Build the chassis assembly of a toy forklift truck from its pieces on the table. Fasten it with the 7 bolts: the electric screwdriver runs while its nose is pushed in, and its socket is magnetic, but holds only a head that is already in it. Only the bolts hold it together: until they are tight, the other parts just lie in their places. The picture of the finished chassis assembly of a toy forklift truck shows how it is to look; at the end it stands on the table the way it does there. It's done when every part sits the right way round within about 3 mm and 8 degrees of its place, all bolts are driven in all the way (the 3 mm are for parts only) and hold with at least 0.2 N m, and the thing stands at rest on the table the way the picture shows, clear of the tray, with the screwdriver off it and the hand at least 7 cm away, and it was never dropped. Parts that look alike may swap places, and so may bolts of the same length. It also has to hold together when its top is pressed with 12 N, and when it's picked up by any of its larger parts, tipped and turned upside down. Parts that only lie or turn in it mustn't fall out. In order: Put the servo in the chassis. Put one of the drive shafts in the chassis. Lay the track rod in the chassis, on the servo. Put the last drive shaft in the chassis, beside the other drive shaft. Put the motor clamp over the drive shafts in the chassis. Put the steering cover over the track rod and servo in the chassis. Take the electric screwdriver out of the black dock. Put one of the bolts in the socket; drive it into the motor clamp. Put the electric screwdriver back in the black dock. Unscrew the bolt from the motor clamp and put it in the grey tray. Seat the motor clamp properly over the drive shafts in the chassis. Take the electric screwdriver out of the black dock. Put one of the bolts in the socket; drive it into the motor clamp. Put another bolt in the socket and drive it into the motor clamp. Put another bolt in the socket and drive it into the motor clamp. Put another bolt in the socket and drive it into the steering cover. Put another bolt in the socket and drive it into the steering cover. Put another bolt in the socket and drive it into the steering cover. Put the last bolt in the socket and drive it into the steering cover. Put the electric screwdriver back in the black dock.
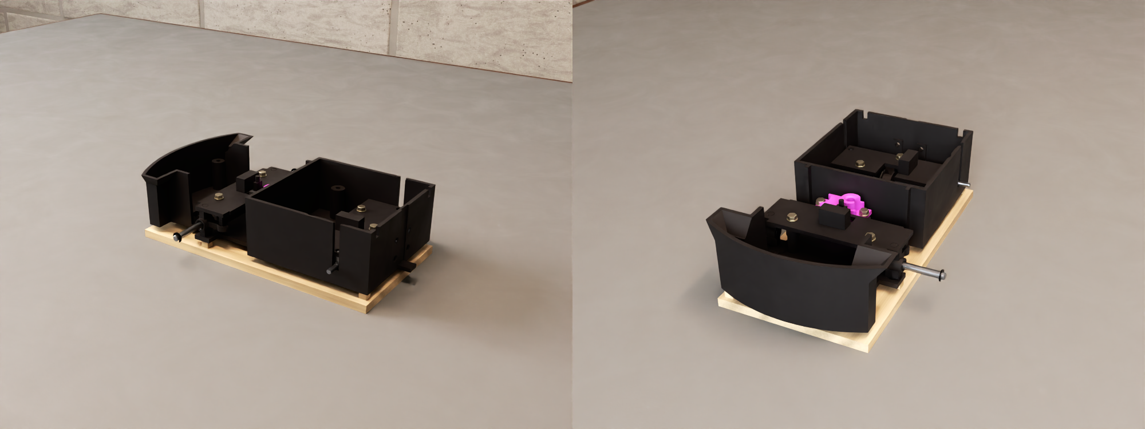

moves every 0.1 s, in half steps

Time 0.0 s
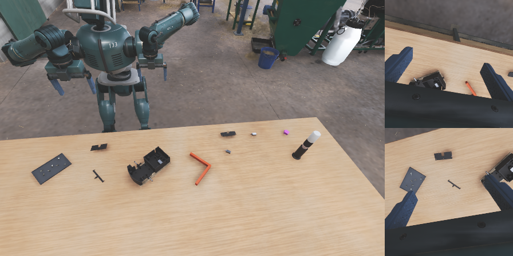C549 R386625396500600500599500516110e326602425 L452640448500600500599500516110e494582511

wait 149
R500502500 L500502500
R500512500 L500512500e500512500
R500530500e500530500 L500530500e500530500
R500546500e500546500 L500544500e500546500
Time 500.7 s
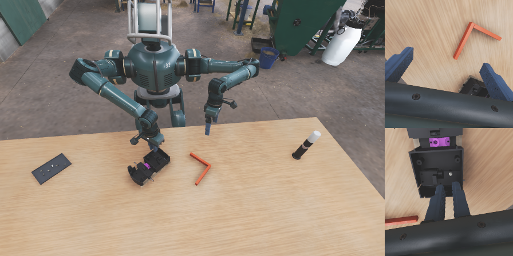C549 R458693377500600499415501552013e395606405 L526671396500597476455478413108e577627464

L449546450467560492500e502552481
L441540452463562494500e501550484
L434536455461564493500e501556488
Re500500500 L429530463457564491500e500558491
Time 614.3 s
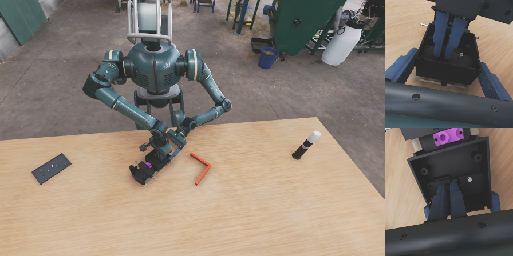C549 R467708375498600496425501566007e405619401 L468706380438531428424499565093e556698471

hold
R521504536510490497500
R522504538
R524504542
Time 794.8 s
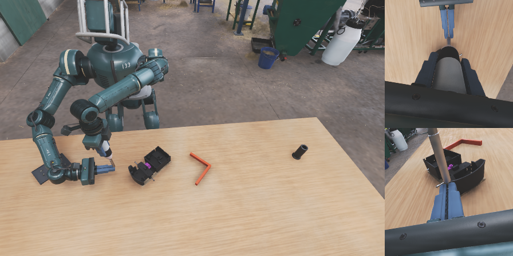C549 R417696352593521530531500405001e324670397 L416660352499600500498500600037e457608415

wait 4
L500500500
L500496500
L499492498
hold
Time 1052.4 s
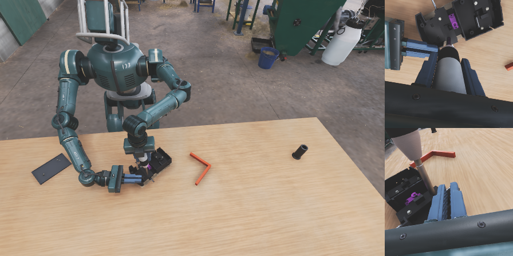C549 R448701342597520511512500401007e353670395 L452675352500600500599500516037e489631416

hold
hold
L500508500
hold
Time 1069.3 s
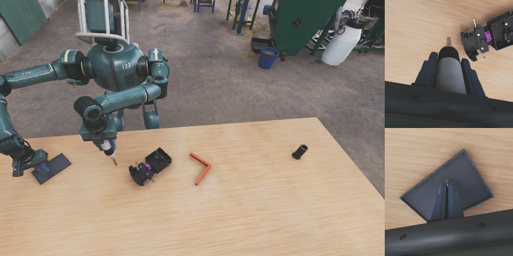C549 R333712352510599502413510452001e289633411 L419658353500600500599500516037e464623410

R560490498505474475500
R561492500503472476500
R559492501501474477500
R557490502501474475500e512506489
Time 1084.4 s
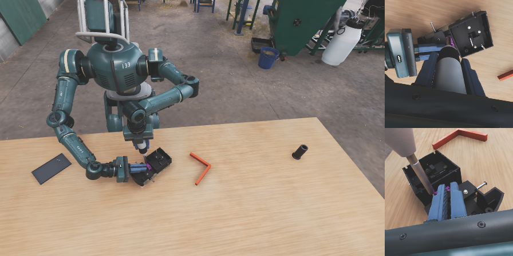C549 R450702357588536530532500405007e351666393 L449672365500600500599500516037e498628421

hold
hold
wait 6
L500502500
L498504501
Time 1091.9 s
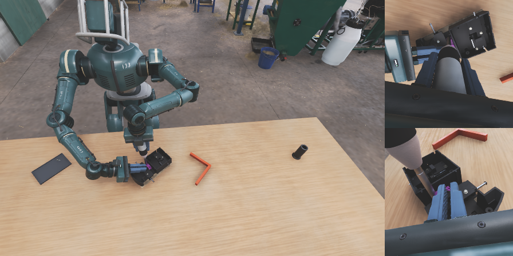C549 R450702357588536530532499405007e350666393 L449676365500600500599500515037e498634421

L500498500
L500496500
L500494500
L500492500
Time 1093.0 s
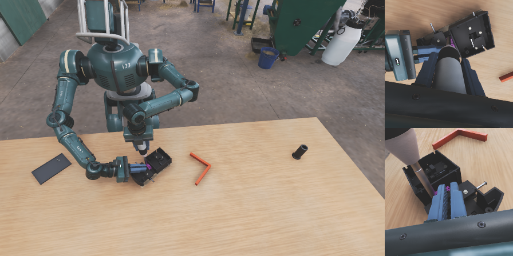C549 R450702357588536530532500405007e350666393 L449674365500600500599500515037e498633421

L500494500
L500488500
L500484500
L500484500
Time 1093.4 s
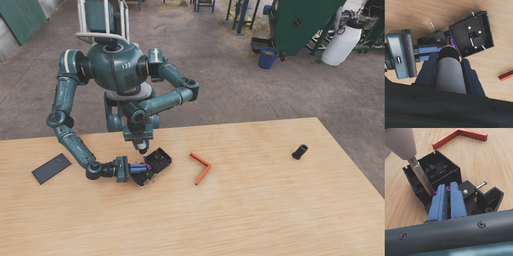C549 R450702357588536530532499405007e350666393 L449673365500600500599500515037e498633421

L500488500
hold
hold
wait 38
R492494497 L500486500
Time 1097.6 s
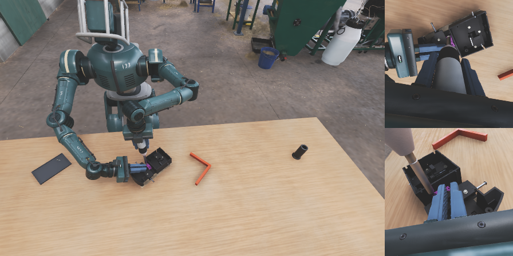C549 R450702357588536530532499405007e350666393 L449671365500600500599500515037e498632421

R478482493499500503500 L499472498
R456476493502502508500 L497452499
R431480497506506517500 L495436498e485452501
R415490506508508525500 L472442490
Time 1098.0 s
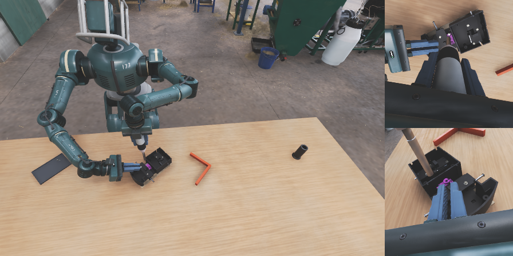C549 R441699356587541528530504405007e340662392 L448663365500600500599500515037e496626421

R412500512509510531500 L442460478
R412510512510512533500 L421482469
R412512512511514535500 L417492462
R413510514511514535500 L417500462
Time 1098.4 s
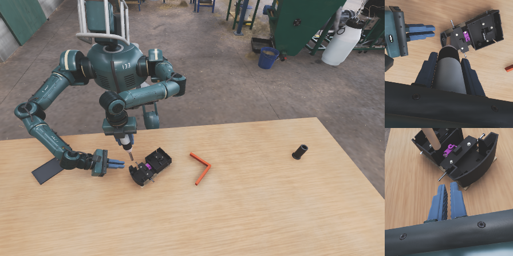C549 R422700359577559524518517403007e323652392 L433657359500600500599500515037e480622414

R414510513510514533500e447446511 L423502468
R412512512508516532500 L438500476
R412510509506518533505 L459500485
R413510511506518533500 L480500492
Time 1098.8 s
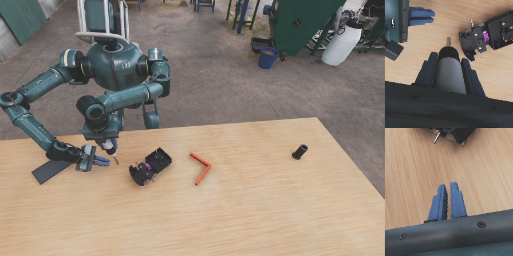C549 R403703361563575520500525403010e311641395 L420658354500600500599500515037e465621411

R413508511506518533500 L495498498
R412510512506520533497
R409510511503520532500
R409510511502520530500e465460527
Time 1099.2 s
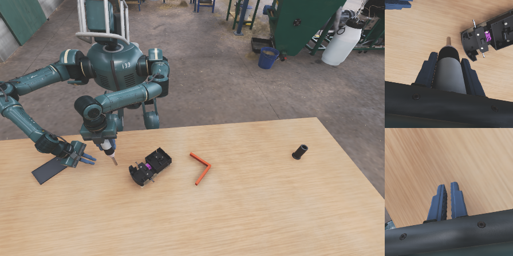C549 R384705364546587514480526406008e303633400 L419658353500600500599500515037e465621411

R410508513502522530500
R410506513500522531500
R408506514498522530500
R408506514497524529500e458498533
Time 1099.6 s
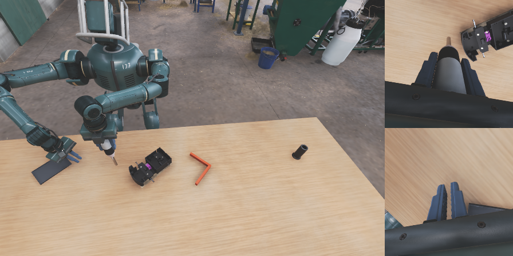C549 R364706367528596508459519411008e295626407 L419658353500600500599500515037e465621411

R412504512497524529500e457514534
R412504509497522529500
R414504508494522528500e465516532
R429502507494518523500
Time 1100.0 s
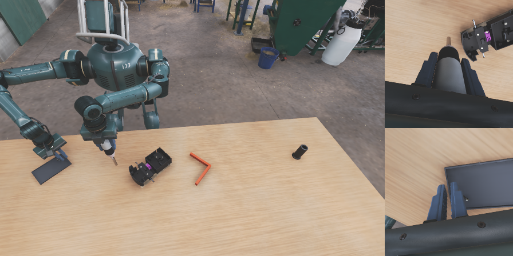C549 R345707369508600502441506419008e286629415 L419658353500600500599500515037e465621411

R447504507497516515500
R472502503498528510500
R490502503500550504500
R499500503501574502500
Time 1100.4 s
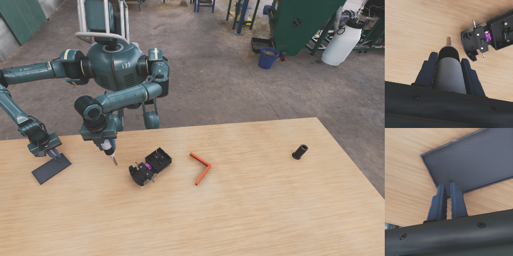C549 R338708370500600499423500436008e283630417 L419658353500600500599500515037e465621411

R501500502500592500500
R500500500500602500500
R500500500500606500500e501494502
R500500500500606500500
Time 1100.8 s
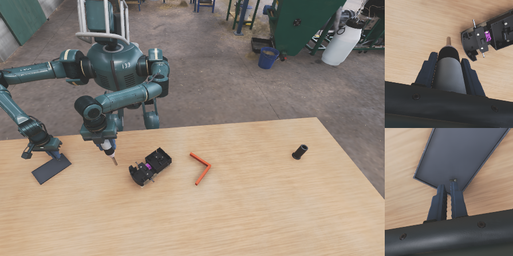C549 R338708370500600500400500503008e284630417 L419658353500600500599500515037e465621411

R500498500500604500500
R500500500500604500500
R499502503500606500500
R500500500500604500500
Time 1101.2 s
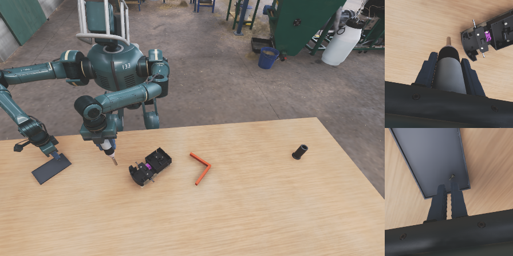C549 R338708370500600500432500573008e283631418 L419658353500600500599500515037e464622411

R500500500500604500500
R500500500500592500500
R500500500500574500500
R500500500500544500500
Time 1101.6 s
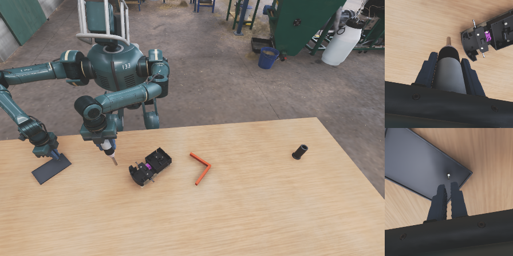C549 R338708370500600500492500600008e283631418 L419658353500600500599500515037e464622411

R500500500
hold
R500500500500500500500
hold
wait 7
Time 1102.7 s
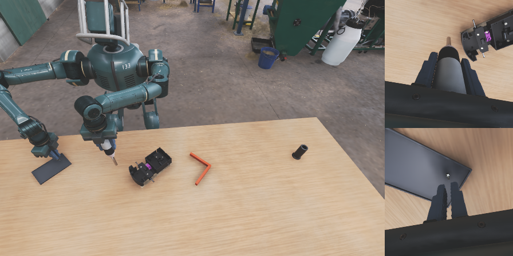C549 R338708370500600500500500600008e283631417 L419658353500600500599500515037e464622411

R500506500
R501518502
R501530502
R501534502
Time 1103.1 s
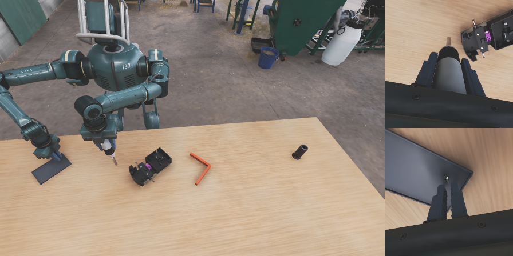C549 R338712370500600500500500600008e284632417 L419658353500600500599500515037e464622411

R499528503
R500520500
R500512500
hold
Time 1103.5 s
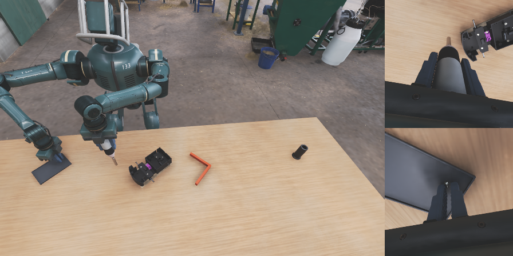C549 R338716370500600500500500600008e284634416 L419658353500600500599500515037e464622411

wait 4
R500502500500502500492
hold
R500502500500500500500
hold
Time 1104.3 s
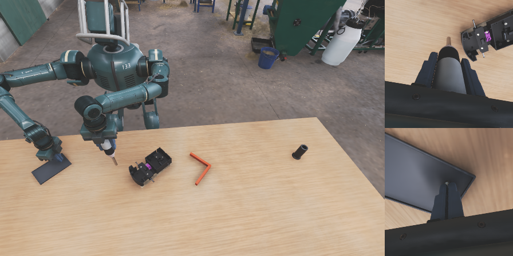C549 R338716370500600500500500600001e284634416 L419658353500600500599500515037e464622411

hold
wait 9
R500494500
R500486500
R500480500
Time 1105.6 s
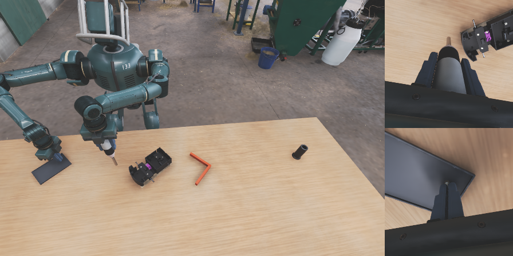C549 R338714370500600500500500600001e284634416 L419658353500600500599500515037e464622411

R500480500500496500500
R500488500500474500500
R500496500500446500500
R499500503500420500500e500496500
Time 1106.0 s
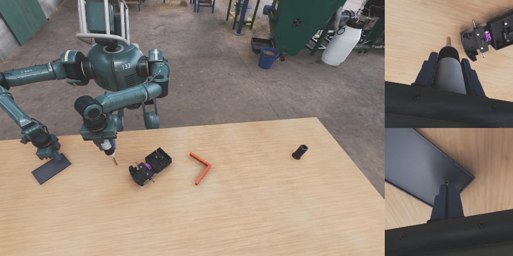C549 R338712370500600500480500598001e284633417 L419658353500600500599500515037e464622411

R498500501500404500500
R500500500500396500500
R500502500500394500500
R500500500500394500500e500500500
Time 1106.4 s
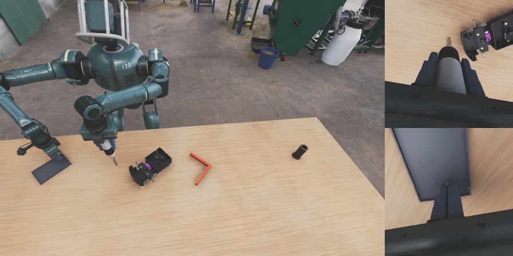C549 R338712370500600500413500550001e283633417 L419658353500600500599500515037e465621411

R500500500500394500500
R502500499500394500500
R500500500500396500500e500498500
R500498500500394500500
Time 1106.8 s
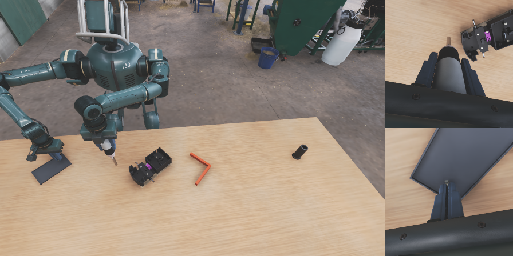C549 R338712370500600500401500483001e284633417 L419658353500600500599500515037e465621411

R501498502499394498500
R500500500500394500500
R498500501500398500500e500498500
R500500500500412500500
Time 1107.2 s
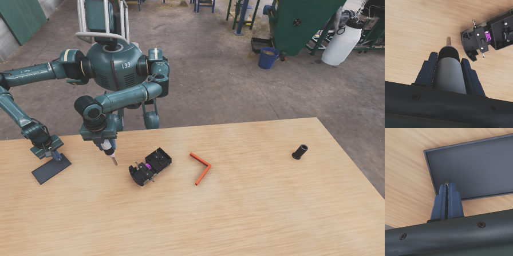C549 R338712370501600500449500414001e283633417 L419658353500600500599500515037e465621411

R502500499499430498500
R516498496501458493500
R534494491503480485500
R551492489506488477500
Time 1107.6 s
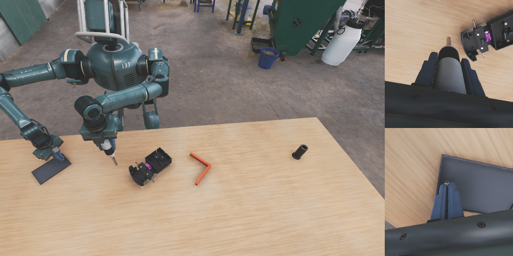C549 R341712370506600501474503403001e284634416 L419658353500600500599500515037e465621411

R563490488508486471500
R567490486509486469500
R567490486508486467500
R569490485506486468500
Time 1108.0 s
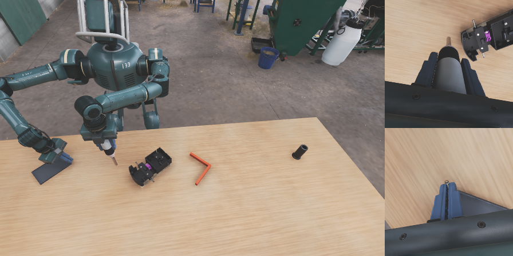C549 R357709366531595510488514402001e288636412 L419658353500600500599500515037e465621411

R569490485506486468500e524512476
R567488486505488466500
R565486487503488467500
R566486488503488467500
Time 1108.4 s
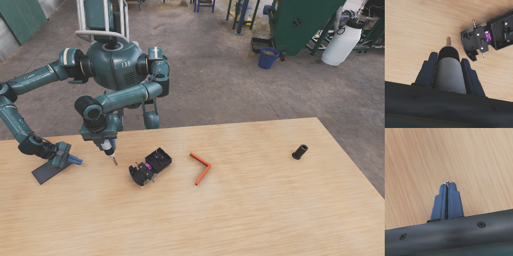C549 R372707363551584517502518402001e293640407 L419658353500600500599500515037e465620411

R567486486502488465500
R567486486502488465500
R567486486500490466500
R570484487500490466500
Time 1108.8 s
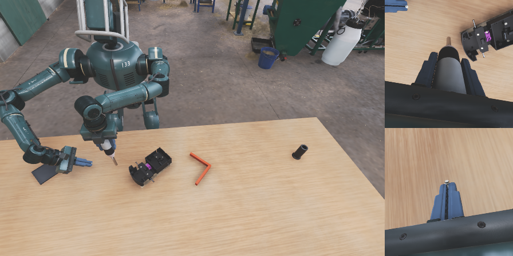C549 R385704360567571522514518403001e299647402 L419658353500600500599500515037e465620411

R568484487500492466500
R565486487500492464500
R562486486498492465500
R562486484498494465500e543536482
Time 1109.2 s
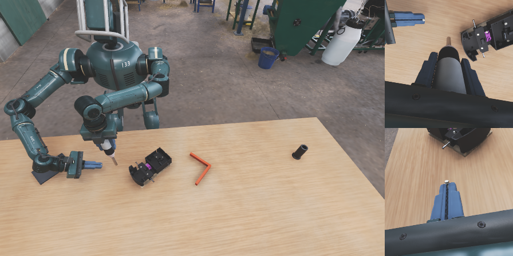C549 R401700356583548528525511404001e308656399 L419658353500600500599500515037e465620411

R563486483498494465500
R562486484498494465500
R559482488498496465500
R546488490499498471500
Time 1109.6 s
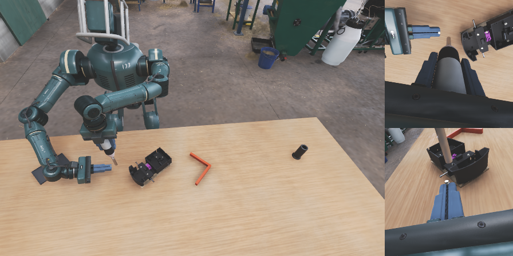C549 R413697353592526530531503405001e319665396 L419658353500600500599500515037e465621411

R534490491499498480500
R518494495499498489500
R506498499
hold
hold
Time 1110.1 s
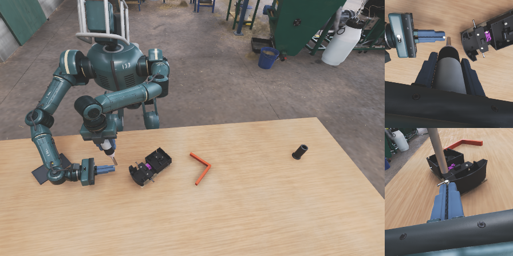C549 R417696352593520531532500405001e325668396 L419658353500600500599500515037e465621411

hold
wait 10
L495498498
L487500496
L483504493
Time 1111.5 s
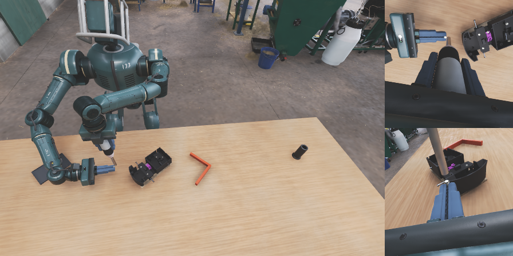C549 R417696352593521531532500405001e325668396 L418658353500600500599500515037e463621411

L487506496
L493508499
L498506501
L500504500500484500500
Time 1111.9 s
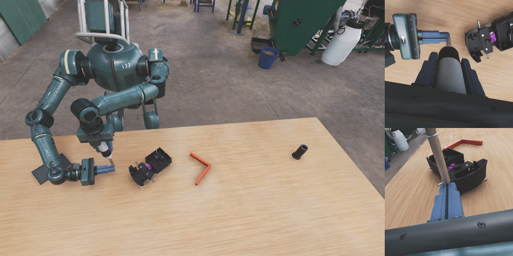C549 R417696352593521531532500405001e325668396 L416660352500600500599500515037e461622410

L500502500500444500500
L497500499500412500500
L497498499500400500500
L499496498500398500500
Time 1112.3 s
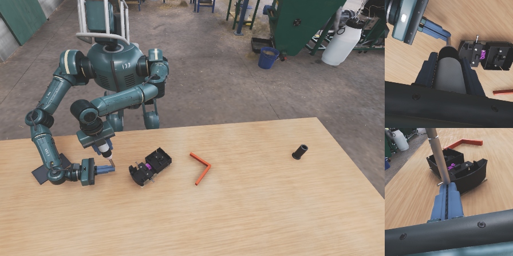C549 R417696352593521531532500405001e325668396 L416661352500600500582500558037e460622410

L499496498500398500500
L499498498500398500500
L499498498499396498500
L500498500498418501500
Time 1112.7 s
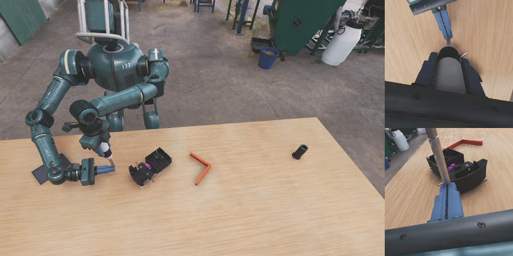C549 R417696352593520531532500405001e325668396 L416660352500600501510499600037e460622410

L500500500498472501500
L500500500500510500500
hold
L498500501500500500500
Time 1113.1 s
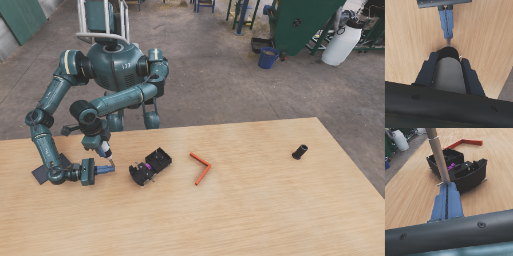C549 R417696352593521531532500405001e325668396 L416661351500600501500499600037e460622410

L500496500
L500494500
hold
hold
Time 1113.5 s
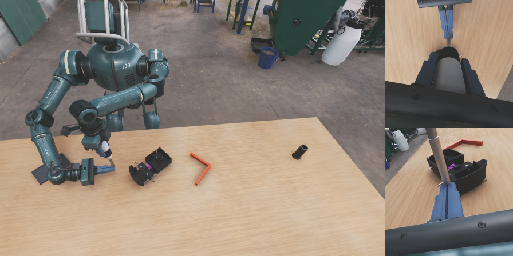C549 R417696352593520531532500405001e325668396 L416660351500600501499499600037e460622410

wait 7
L501496502500498500500
hold
hold
L500496500
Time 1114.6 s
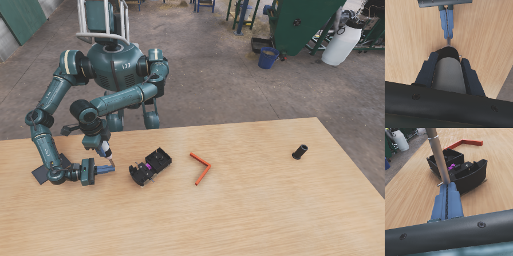C549 R417696352593520531532500405001e325668396 L416660352500600500498500600037e460622410

hold
hold
R500500500500500500514 L498498501
R500500500500500500508
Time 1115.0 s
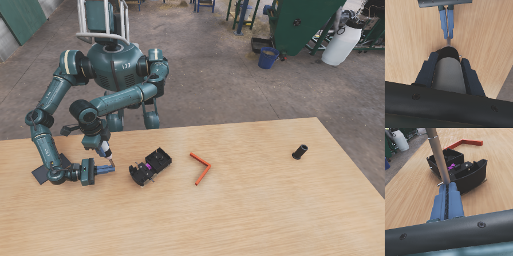C549 R417696352593520531532500405007e325668396 L416660352500600500498500600037e460622410

hold
L503488501500502500500
L504474500500506500500
L515474503500516500500
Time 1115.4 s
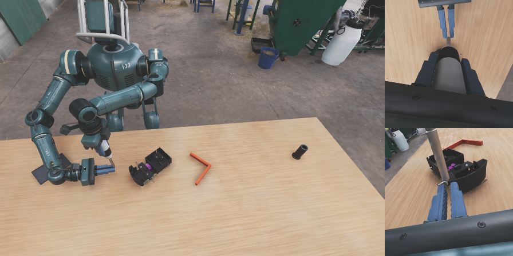C549 R417696352593520531532500405007e325668396 L416658351500600501500499600037e459620411

L528486506500528500500
R510502502498500501500 L535494507500534500500
R525504505497500504500 L535496507500536500500
R545506508498500505500 L534496509500538500500
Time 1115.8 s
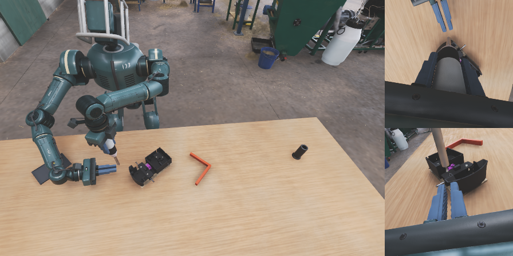C549 R419697352593522531532499405007e326668395 L423656353500600500524500597037e466620411

R559506510497500508500 L536498508500538500500
R574510512497500511500 L536498508500536500500e536496508
R581510512496502513500 L536498508500536500500
R586510514496502513500 L536498508500536500500
